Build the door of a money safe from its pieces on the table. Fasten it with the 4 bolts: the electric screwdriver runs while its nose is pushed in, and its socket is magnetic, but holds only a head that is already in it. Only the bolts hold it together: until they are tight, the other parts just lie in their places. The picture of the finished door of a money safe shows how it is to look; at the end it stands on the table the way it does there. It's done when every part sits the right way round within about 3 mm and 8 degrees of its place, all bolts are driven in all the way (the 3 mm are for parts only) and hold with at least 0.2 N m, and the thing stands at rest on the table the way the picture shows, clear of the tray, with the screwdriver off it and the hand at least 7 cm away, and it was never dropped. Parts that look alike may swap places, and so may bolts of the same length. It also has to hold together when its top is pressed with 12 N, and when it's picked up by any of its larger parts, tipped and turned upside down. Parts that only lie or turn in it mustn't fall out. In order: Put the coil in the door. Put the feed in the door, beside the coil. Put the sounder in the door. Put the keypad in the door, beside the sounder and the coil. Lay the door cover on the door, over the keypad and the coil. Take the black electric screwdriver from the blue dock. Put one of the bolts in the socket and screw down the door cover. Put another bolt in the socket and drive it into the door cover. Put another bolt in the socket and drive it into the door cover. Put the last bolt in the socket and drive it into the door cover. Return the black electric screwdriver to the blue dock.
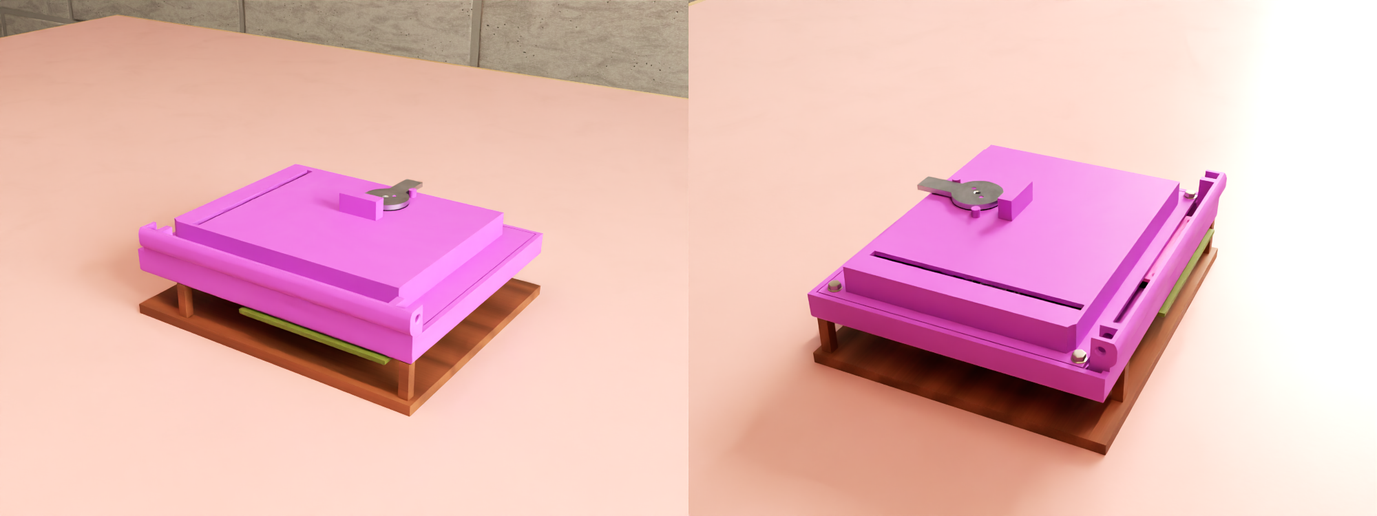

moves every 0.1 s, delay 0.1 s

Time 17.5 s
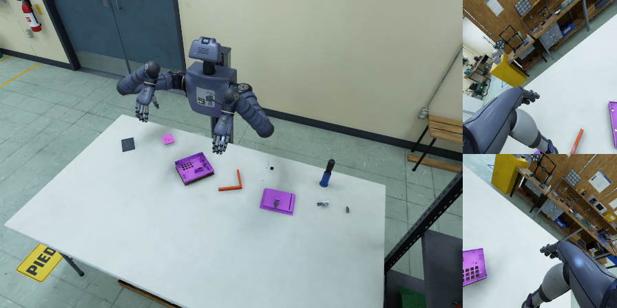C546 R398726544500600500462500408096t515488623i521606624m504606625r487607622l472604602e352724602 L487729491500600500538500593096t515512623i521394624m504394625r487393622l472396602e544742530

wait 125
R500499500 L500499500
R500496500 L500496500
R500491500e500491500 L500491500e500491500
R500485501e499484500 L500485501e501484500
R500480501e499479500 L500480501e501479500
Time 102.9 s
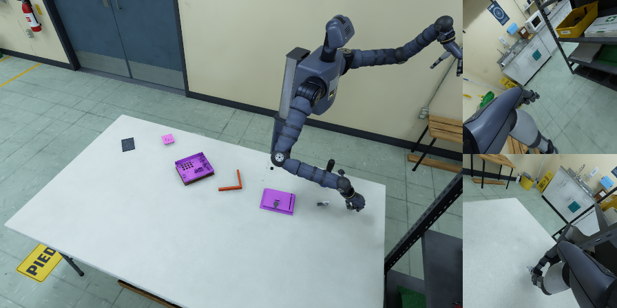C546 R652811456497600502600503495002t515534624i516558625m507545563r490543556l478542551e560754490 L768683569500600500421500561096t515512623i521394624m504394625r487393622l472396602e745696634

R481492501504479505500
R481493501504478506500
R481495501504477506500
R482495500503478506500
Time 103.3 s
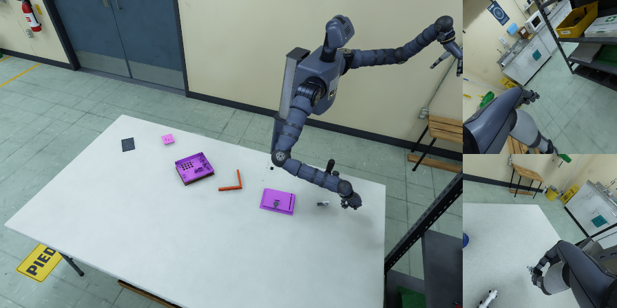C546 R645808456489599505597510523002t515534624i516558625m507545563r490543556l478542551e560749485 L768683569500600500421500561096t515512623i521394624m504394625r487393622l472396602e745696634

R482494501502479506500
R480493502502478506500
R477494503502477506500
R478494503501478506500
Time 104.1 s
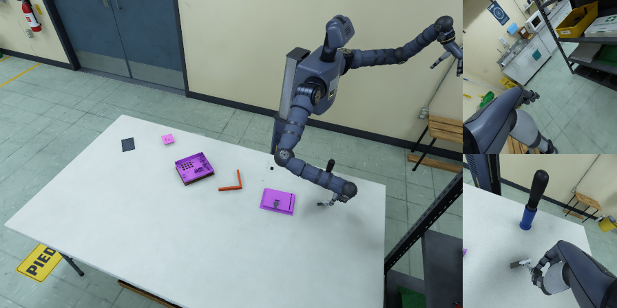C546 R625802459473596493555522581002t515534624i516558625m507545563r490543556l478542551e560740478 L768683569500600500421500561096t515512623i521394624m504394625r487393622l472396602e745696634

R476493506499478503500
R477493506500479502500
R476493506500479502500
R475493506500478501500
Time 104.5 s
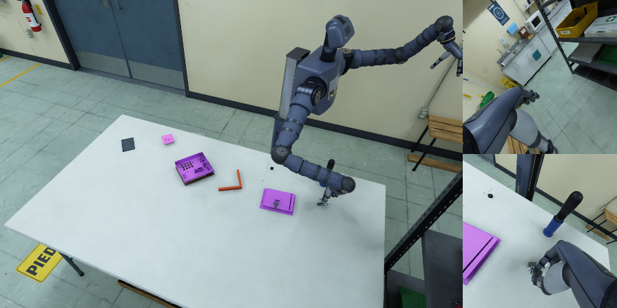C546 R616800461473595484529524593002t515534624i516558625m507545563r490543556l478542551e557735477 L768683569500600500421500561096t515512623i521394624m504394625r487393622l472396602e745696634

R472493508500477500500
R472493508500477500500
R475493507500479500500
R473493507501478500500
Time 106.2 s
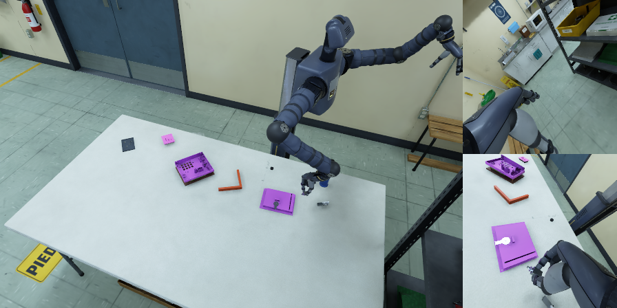C546 R599793466494596472455522586002t515534624i516558625m507545563r490543556l478542551e553705471 L769683577500600501418500557096t515512623i521394624m504394625r487393622l472396602e742696645

R529499500499494500500e508554505 L503500536499494500500 B500500558
R521499502499495500500 L501500527499496500500 B500500557
R507500501 L499500509 B500500548
R492501498500502500500e497486497 L499500489501501500500 B500500532
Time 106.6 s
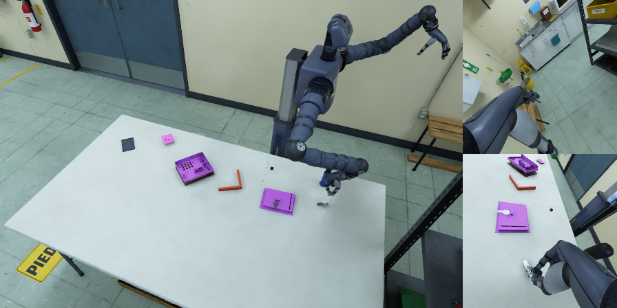C546 R628793467500596471437523574002t515534624i516558625m507545563r490543556l478542551e573720466 L770683613500600499407500537096t515512623i521394624m504394625r487393622l472396602e732696670

R478501495500505500500 L501499472501504500500 B500500513
R471501494500506500500 L504499463501507500500 B496500502
R474500496501506500500 L503499467500506500500 B490500499
R482499499t502511497 L500499481500503500500 B482500499
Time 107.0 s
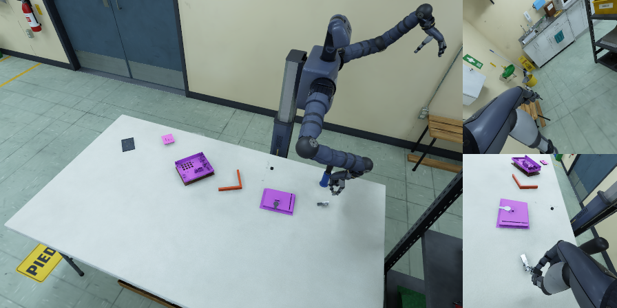C546 R628793466500595470436523573002t515534624i516558625m507545563r490543556l478542551e578707462 L769683613500600500407500537096t515512623i521394624m504394625r487393622l472396602e729696671

R490498502500502499500 L498498494e504502489 B475500499
R495498502e503490499 L497498500499501499500 B467500500
R498499501500500500500 B461500500
L498500501500500500500 B455500500
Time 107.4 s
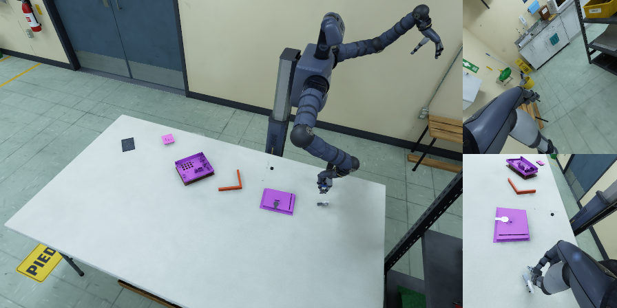C546 R614793470499595470439523576002t516534624i516558625m507545563r490543556l478542551e569696466 L760683612500600500408500540096t515512623i521394624m504394625r487393622l472396602e722696669

B449500499
R499499500 B444500499
B440500500
B436500500
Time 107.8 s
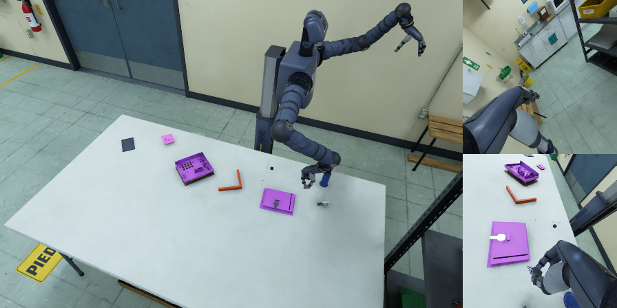C546 R591793480499596471439523576002t516534624i516558625m507545563r490543556l478542551e543697477 L737683621500600500408500540096t515512623i521394624m504394625r487393622l472396602e695696681

Rt501512496 B433500500
B431500500
B429500500
Rt501511497 B428500500
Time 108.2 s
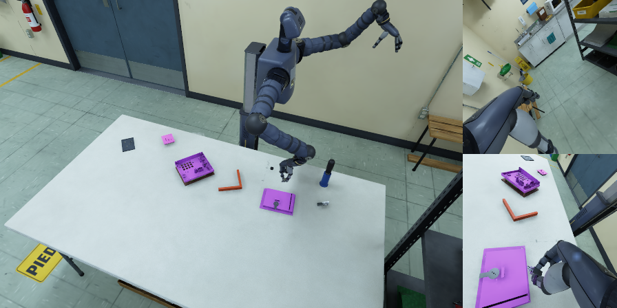C546 R567793491499596471439523576002t516534624i516558625m507545563r490543556l478542551e523696486 L713683632500600500408500540096t515512623i521394624m504394625r487393622l472396602e675696690

B429500499
B430500499
B431500500
B434500500
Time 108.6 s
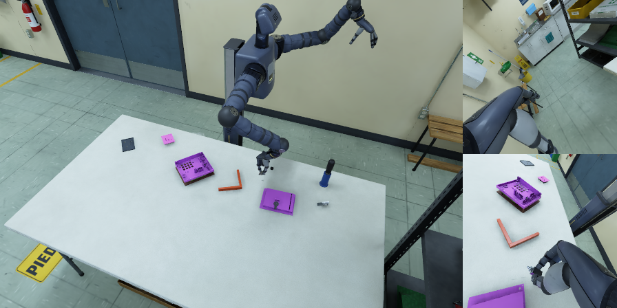C546 R538793503499596471439523576002t516534624i516558625m507545563r490543556l478542551e494696498 L685682644500600500408500540096t515512623i521394624m504394625r487393622l472396602e647696702

B437500500
B441500500
B446500500
B451500500
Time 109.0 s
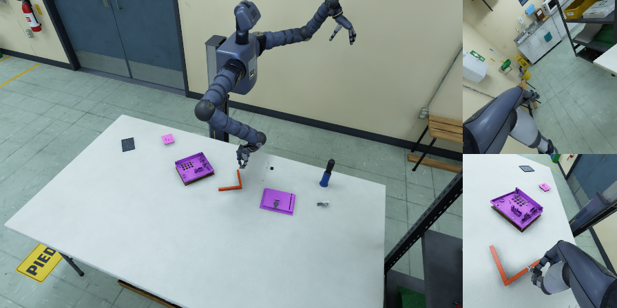C546 R510793516499596470439523576002t516534624i516558625m507545563r490543556l478542551e463696512 L656682657500600500408500540096t515512623i521394624m504394625r487393622l472396602e616696716

B457500500
B463500500
B470500500
B477500500
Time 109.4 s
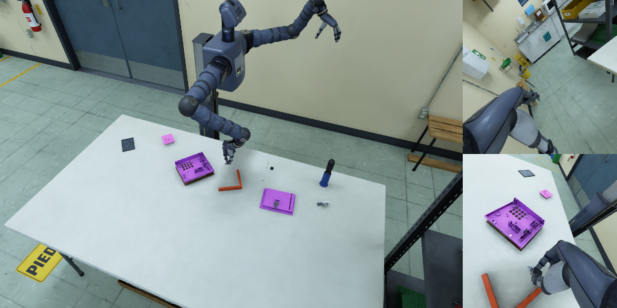C546 R493793523499596470439523576002t516534624i516558625m507545563r490543556l478542551e448696519 L640682664500600500408500540096t515512623i521394624m504394625r487393622l472396602e600696722

B484500500
B492500500
R500500500 L502501497 B498500495
R494501499500502500500 L503501490500502500500 B500500481
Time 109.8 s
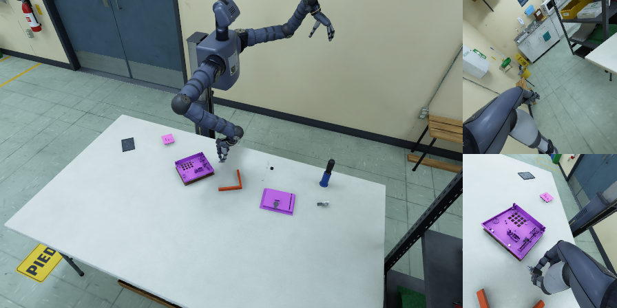C546 R488793525499596470439523576002t516534624i516558625m507545563r490543556l478542551e443696520 L634682666500600500408500540096t515512623i521394624m504394625r487393622l472396602e597696723

R483501498500504500500t500512496 L503501478500504500500 B500500463
R472500498500506500500 L499499466501506500500 B500500449
R470500499500506500500 L495498464501506500500 B500500442
R478500501501504500500e501481505 L495499474500505500500 B500500443
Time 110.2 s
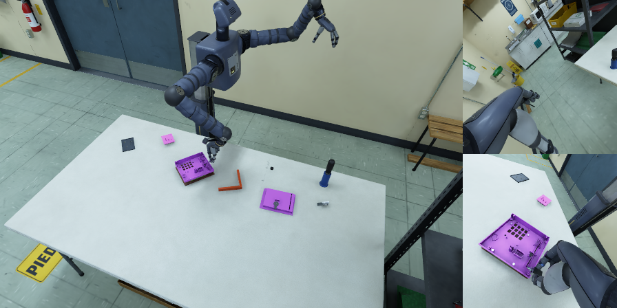C546 R469793525494595470451523584002t515534624i516558625m507545563r490543556l478542551e434685524 L635683643500600500416500554096t515512623i521394624m504394625r487393622l472396602e603695706

R493500502t502511497i502488496 L499500492 B500500453
R509499500500498500500 L504500512499498500500 B500500469
R522498497499495500500 L508500529499495500500
R529499496500494500500 L509501537500493500500
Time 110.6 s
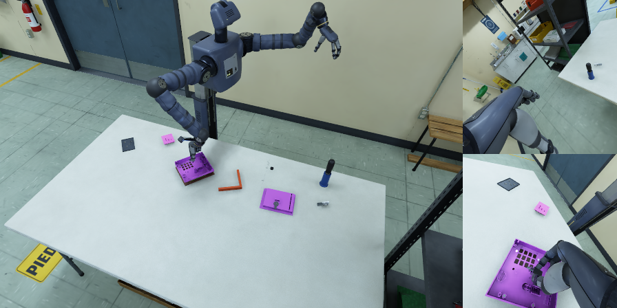C546 R446793528490596473466523591002t515534624i516558625m507545563r490543556l478542551e415682533 L629682616500600501426499567096t515512623i521394624m504394625r487393622l472396602e609695684

R526499496500495500500 L507500532500494500500e500501525
R516500497500497500500t501512496i502489496 L503500519500497500500
L500499507
R501501499
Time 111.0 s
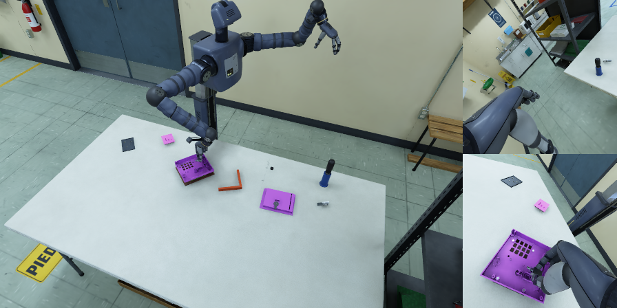C546 R456793527492596472460523589002t515534624i516558625m507545563r490543556l478542551e413695532 L633683628500600500421500561096t515512623i521394624m504394625r487393622l472396602e609696694

R501500500
L501501501500499500500
hold
hold
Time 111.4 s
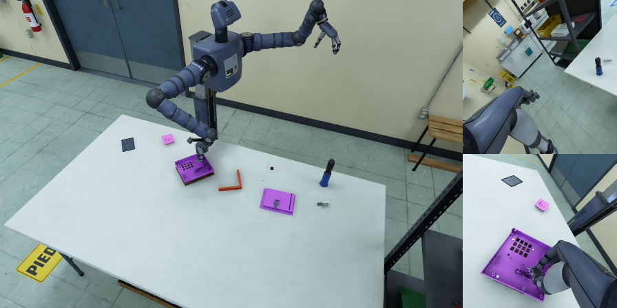C546 R457793527492596472460523589002t515534624i516558626m507545563r490543556l478542551e412696532 L632683629500600500421500561096t515512623i521394624m504394625r487393622l472396602e609696694

hold
hold
hold
hold
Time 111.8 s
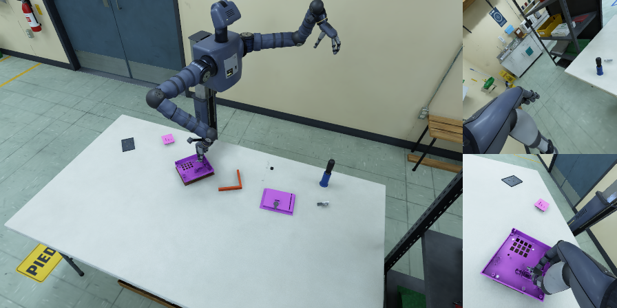C546 R457793527492596472460523589002t515534624i516558626m507545563r490543556l478542551e412696532 L632683629500600500421500561096t515512623i521394624m504394625r487393622l472396602e609696694

hold
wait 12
Rt502511496
hold
hold
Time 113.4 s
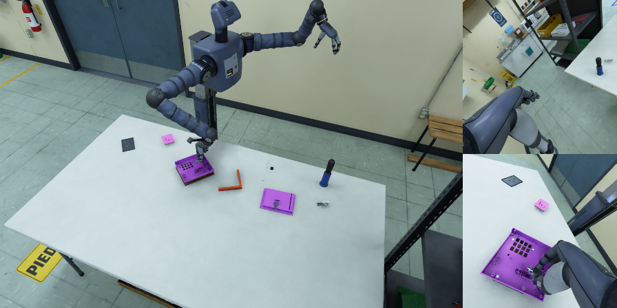C546 R457793527492596472460523589002t516534624i516558625m507545563r490543556l478542551e412696532 L632683629500600500421500561096t515512623i521394624m504394625r487393622l472396602e609696694

hold
Rt501511497
hold
hold
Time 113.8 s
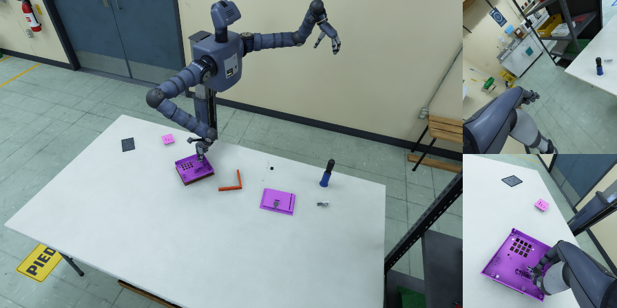C546 R457793527492596472460523589002t516534624i516558625m507545563r490543556l478542551e412696532 L632683629500600500421500561096t515512623i521394624m504394625r487393622l472396602e609696694

hold
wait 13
R500502499
R499507498
R498512497500499500500
